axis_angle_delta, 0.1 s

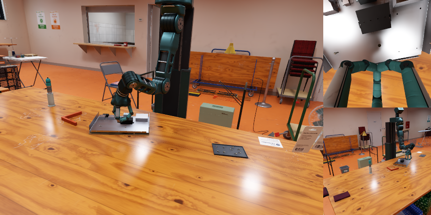R 360 -191 65, 0 1 -100, 47 88 1, 0, tips 0 -8 136, 7 4 136, -7 4 136. Base. Camera 1263 180 494, -93 -17 -34, -19 98 5

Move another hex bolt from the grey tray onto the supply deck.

position: -0.5 -5.1 0.0; rotation: -0.04 0.03 -1.00 9.8; thumb: 0.0 0.3 -0.1; index: -0.4 -0.2 -0.2; middle: 0.5 -0.3 -0.4
base: 0.0 0.0 0.0
